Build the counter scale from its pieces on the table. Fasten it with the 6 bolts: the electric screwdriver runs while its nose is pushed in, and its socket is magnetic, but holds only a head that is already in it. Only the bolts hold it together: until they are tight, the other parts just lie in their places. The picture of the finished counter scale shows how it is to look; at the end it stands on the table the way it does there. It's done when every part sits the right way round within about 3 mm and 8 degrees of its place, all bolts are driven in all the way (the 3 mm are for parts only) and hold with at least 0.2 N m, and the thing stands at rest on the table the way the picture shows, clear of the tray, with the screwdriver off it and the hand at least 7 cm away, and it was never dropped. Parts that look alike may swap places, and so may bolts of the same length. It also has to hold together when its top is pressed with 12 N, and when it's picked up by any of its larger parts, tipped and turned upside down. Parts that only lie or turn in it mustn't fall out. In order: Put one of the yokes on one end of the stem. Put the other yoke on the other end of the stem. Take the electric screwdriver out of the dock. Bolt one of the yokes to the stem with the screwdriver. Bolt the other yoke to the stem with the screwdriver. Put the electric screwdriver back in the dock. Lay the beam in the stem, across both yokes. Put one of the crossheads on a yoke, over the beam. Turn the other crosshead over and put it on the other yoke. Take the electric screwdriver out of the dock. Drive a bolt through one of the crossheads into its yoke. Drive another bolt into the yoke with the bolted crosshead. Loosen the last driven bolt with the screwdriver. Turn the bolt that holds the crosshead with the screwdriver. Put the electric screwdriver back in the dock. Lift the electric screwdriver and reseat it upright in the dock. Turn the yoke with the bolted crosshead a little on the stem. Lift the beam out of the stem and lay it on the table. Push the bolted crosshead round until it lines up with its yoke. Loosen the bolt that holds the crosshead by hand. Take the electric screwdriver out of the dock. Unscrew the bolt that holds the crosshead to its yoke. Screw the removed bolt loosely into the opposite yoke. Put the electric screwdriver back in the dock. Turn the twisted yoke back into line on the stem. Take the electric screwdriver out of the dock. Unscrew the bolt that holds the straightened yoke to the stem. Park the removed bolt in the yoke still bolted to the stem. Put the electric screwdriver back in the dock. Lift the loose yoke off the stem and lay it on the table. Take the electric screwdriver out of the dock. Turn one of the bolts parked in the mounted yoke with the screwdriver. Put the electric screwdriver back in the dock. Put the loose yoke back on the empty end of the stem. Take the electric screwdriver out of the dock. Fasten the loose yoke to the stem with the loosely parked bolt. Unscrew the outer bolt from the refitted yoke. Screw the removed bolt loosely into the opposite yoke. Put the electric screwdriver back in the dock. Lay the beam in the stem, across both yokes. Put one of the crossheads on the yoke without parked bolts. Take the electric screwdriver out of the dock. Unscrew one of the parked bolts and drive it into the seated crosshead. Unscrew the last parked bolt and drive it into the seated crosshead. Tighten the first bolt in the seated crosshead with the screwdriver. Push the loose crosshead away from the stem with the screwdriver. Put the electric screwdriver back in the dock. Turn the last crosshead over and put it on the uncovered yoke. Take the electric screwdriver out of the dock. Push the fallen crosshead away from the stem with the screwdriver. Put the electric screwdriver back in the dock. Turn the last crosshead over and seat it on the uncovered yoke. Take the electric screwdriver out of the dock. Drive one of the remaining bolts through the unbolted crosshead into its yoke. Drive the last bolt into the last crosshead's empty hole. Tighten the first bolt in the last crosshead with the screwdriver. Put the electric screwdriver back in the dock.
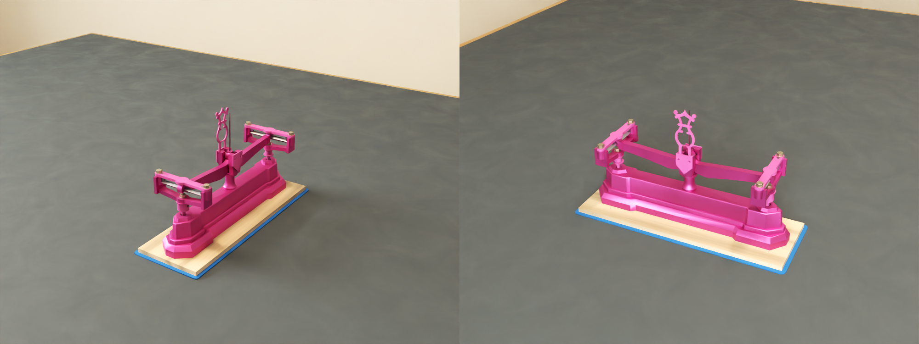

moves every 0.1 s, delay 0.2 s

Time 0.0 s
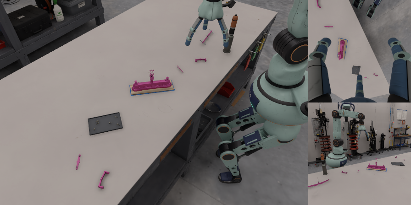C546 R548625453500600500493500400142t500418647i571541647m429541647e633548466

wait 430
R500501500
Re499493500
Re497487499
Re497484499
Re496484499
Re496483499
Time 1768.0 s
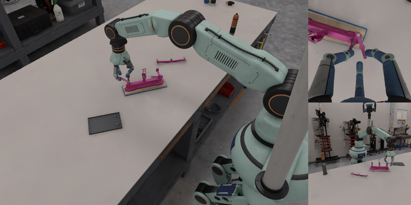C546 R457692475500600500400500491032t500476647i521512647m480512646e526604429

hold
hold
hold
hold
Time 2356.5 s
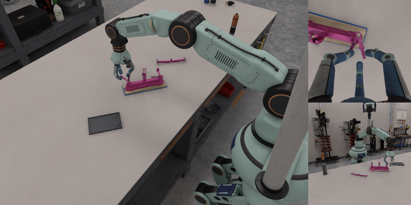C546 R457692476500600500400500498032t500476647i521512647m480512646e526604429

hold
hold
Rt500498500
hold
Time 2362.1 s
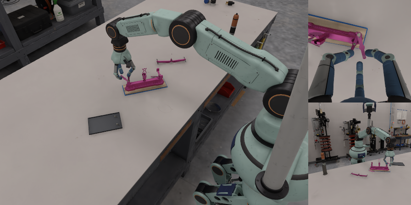C546 R458692477500600500400500501032t500476646i521512647m480512646e527604430

R501500501500501500500i500499500
Ri500499500
R501500501500501500500
hold
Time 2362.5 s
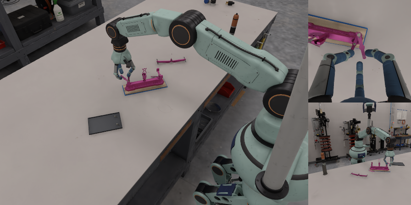C546 R458692477500600500400500502031t500477647i521512647m480512646e527604430

R500500501500501500500
Rt500498500
Ri500500499
hold
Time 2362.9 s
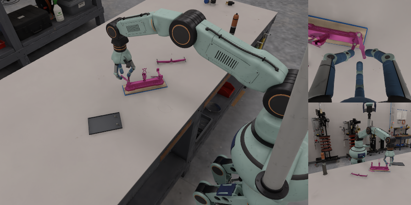C546 R458692477500600500400500504031t500477647i521512647m480512646e527604430

hold
hold
hold
hold
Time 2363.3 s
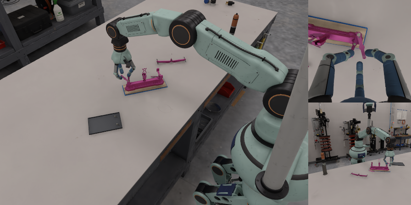C546 R458692477500600500400500504032t500476646i521512646m480512646e527604430

hold
hold
hold
hold
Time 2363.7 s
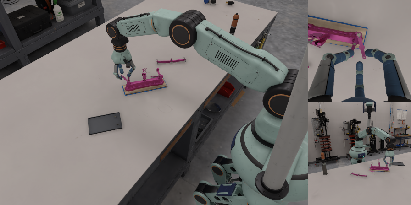C546 R458692477500600500400500504032t500476646i521512646m480512646e527604430

hold
hold
hold
hold
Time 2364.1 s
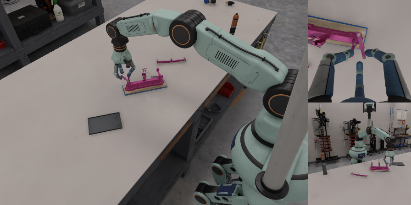C546 R458692477500600500400500504032t500476646i521512646m480512646e527604430

hold
Ri500500501
Rt500500501
hold
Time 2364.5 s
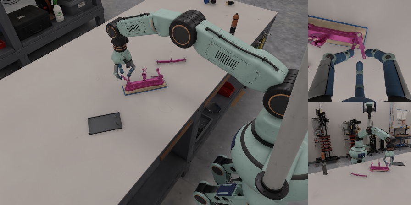C546 R458692477500600500400500504032t500476646i521512646m480512646e527604430

hold
R500500501
R501500501t500499500
R501500501501501500500
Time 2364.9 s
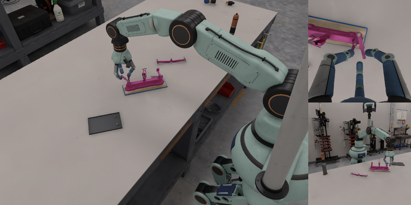C546 R458692477500600500400500504032t500476647i521512647m480512646e527604430

hold
R501500501500501500500t500499500
hold
hold
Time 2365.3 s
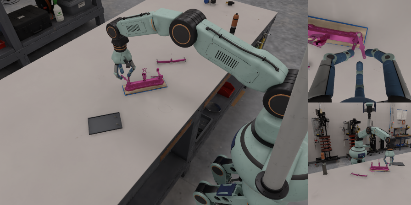C546 R459692477500600501400500505032t500476647i521512647m480512646e527603430

hold
hold
Ri499500499
hold
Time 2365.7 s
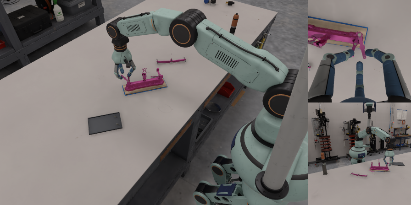C546 R459692477500600500400500506032t500476647i521512647m480512646e527603430

hold
hold
hold
hold
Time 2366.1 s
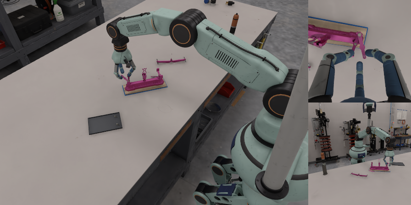C546 R459692477500600500400500506032t500476647i521512646m480512646e527603430

Ri499499500
hold
Rt500500499
hold
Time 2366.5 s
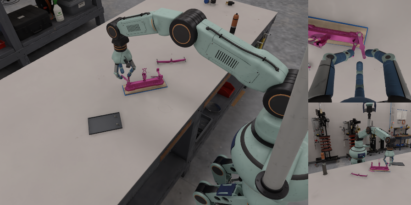C546 R459692477500600500400500506032t500476647i521512646m480512646e527603430

hold
hold
hold
hold
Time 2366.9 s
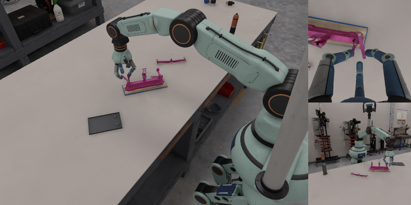C546 R459692477500600500400500506032t500476646i521512647m480512646e527603430

Rt500501501
hold
hold
hold
